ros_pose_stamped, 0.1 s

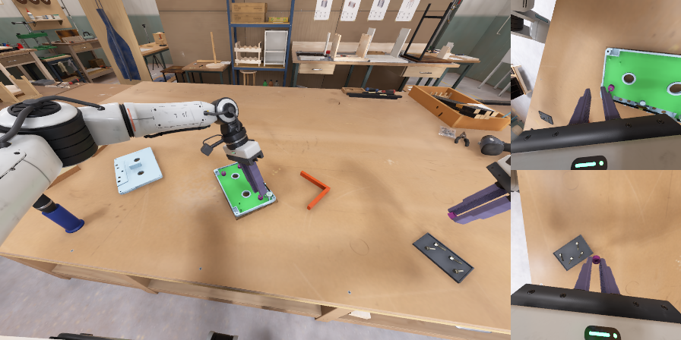R 474 -501 113, 10 12 -99, 99 -14 8, 18. L 508 45 95, -18 -39 -90, 62 67 -41, 25. Base. Camera 152 11 514, 72 9 -68, 13 -99 0
right_pose: {position: {x: 0.4740, y: -0.5015, z: 0.1126}, orientation: {x: -0.750, y: -0.657, z: -0.079, w: 0.014}}
right_gripper: {position: 0.0178}
left_pose: {position: {x: 0.5075, y: 0.0447, z: 0.0946}, orientation: {x: -0.343, y: -0.913, z: 0.220, w: 0.018}}
left_gripper: {position: 0.0245}
base: {forward: 0.0000, left: 0.0000, turn_left: 0.000}

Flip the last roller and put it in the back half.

right_pose: {position: {x: 0.4707, y: -0.4489, z: 0.1243}, orientation: {x: -0.735, y: -0.663, z: -0.131, w: 0.053}}
right_gripper: {position: 0.0130}
left_pose: {position: {x: 0.5018, y: 0.0448, z: 0.1001}, orientation: {x: -0.313, y: -0.912, z: 0.265, w: 0.022}}
